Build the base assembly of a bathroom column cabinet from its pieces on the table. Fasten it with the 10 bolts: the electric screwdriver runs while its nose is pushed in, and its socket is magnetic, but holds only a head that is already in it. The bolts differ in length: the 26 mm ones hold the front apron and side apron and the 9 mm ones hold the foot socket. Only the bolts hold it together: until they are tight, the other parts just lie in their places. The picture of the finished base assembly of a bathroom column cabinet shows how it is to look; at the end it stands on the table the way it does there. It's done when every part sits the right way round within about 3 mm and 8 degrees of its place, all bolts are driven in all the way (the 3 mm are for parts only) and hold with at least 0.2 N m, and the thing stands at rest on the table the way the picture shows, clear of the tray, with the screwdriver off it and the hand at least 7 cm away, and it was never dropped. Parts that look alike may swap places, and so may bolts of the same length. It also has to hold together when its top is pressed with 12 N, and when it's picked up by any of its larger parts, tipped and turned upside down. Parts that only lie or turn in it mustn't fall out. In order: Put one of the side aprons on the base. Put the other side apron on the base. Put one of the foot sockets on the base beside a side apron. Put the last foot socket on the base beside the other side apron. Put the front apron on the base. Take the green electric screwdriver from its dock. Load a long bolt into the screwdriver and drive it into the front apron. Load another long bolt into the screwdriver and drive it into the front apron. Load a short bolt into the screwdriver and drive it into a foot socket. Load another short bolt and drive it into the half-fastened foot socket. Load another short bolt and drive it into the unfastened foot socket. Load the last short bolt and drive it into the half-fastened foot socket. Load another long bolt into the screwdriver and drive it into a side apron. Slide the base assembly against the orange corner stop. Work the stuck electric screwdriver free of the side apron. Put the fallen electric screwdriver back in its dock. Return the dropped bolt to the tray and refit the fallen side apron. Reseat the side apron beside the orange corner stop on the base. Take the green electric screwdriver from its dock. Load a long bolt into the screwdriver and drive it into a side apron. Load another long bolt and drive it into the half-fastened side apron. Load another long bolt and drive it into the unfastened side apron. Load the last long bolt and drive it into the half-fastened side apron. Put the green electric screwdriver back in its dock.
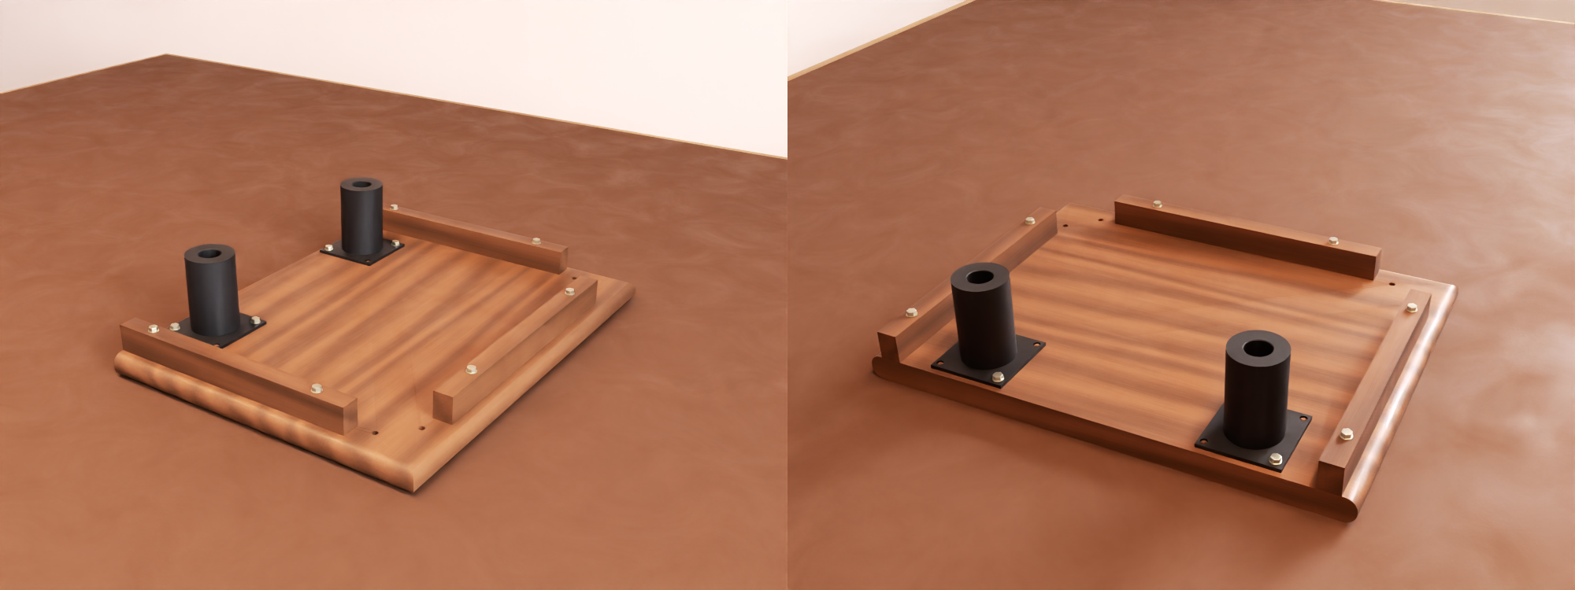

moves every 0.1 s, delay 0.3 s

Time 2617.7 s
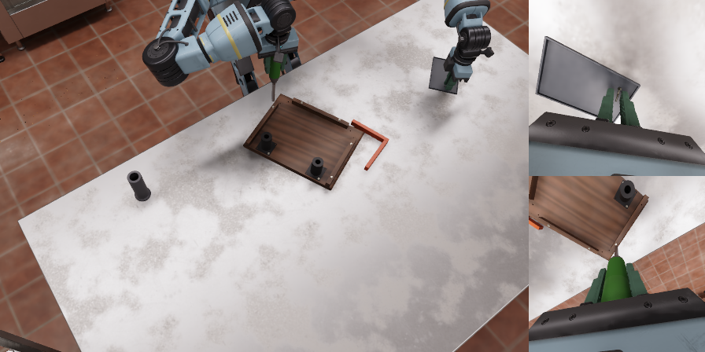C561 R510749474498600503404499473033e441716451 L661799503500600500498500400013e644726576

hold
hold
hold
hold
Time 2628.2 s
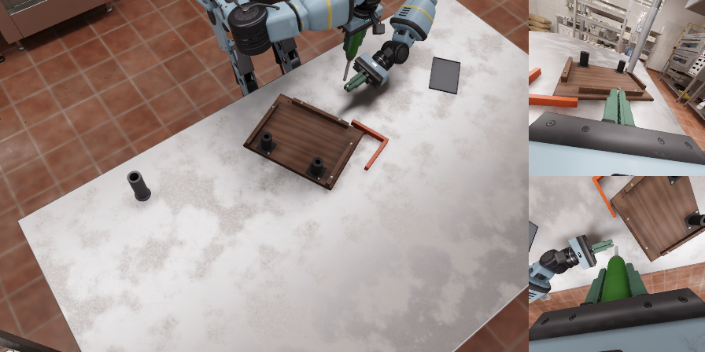C561 R566736483498600503419500442033e495694456 L566780484421508439439496579002e641733573

hold
hold
hold
hold
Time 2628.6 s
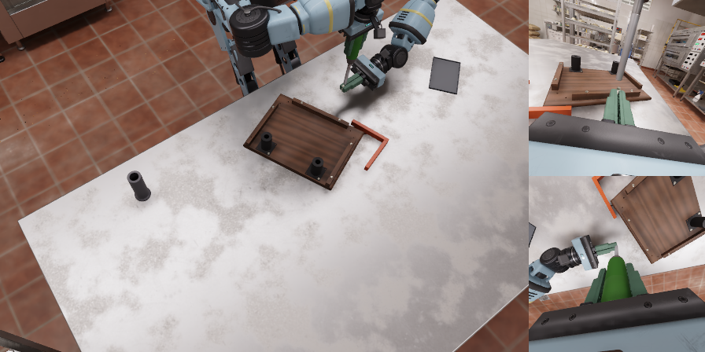C561 R566737483498600503419500442033e495695456 L565779483419507442442499581002e640732571

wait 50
R500500500
R499501501
R499503502
R499503502
R499503501
R499503500
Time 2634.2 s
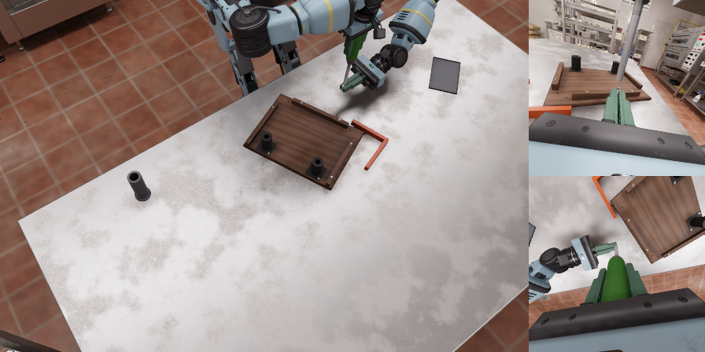C561 R566738483498600503419500442033e495695456 L565779483419507442442499581002e640733571

R499504500
R500504500
R500504500
R500505500
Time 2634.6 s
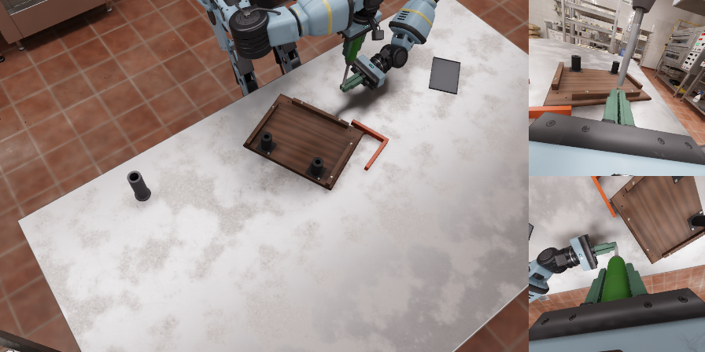C561 R565740484498600503419500442033e495696456 L565779483419507442442499581002e640733571

R499506500
R499507500
R500508500
hold
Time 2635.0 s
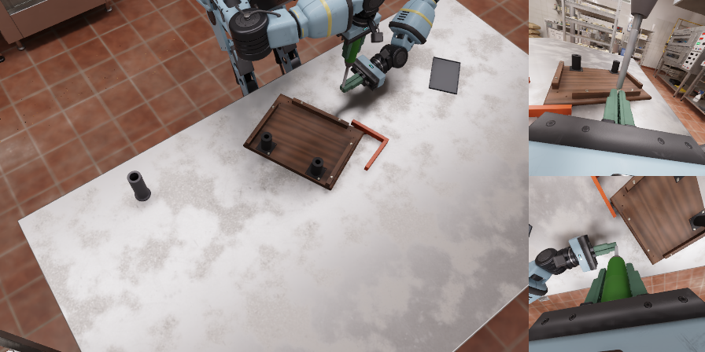C561 R565742484498600503419500442033e495697455 L565780483419508442442499581002e640733571

hold
R500501500
R500498500
hold
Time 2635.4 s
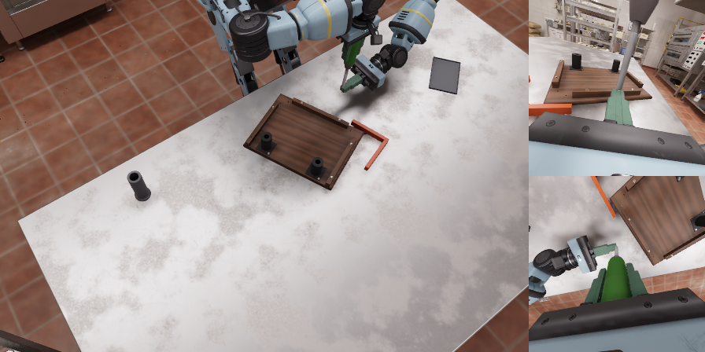C561 R565743483498600503419500442033e495698455 L565780483419508442442499581000e640732571

R500500500
R500501500
hold
hold
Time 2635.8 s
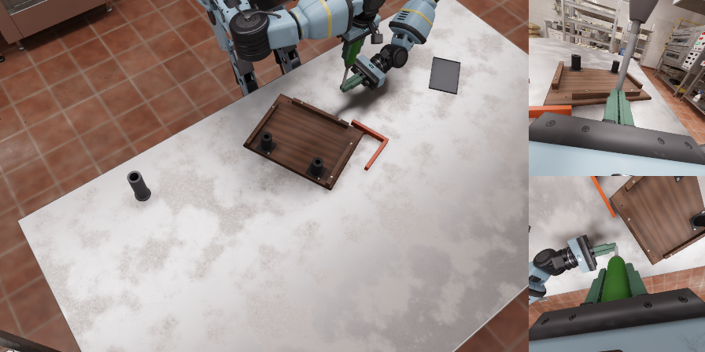C561 R565742483498600503419500442033e495697456 L565780483419507442442499581002e640732571

hold
R501505500
R501510500
R501509500
hold
R500502501
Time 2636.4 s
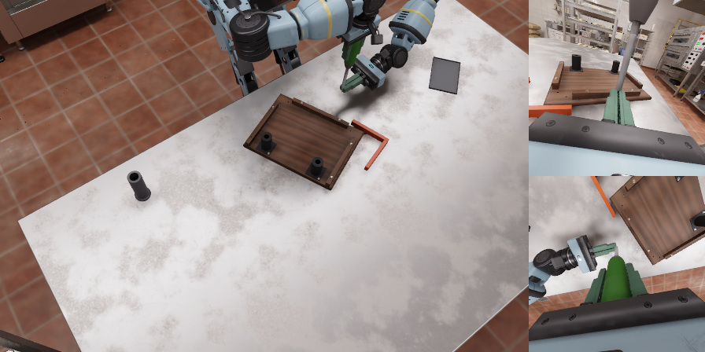C561 R566744483498600503419500442033e495698456 L565780483419508442442499581002e640732571

R500498500
hold
R500501500
hold
